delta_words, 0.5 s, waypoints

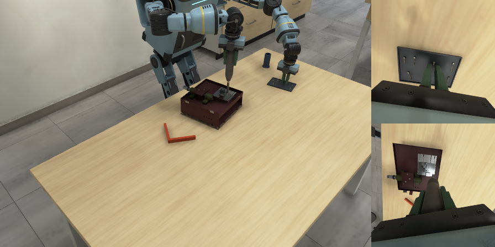R 203 699 1339, 0 100 -1, 96 0 -27, 36. L 582 989 1641, -1 100 0, 80 1 -59, 9. Base. Camera 1768, 0 62 78, 100 0 0

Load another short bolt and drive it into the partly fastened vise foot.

R left 1 down 15 tipaway 0 close 36 L down 5 away 1 tipaway 0 open 3 B500500500
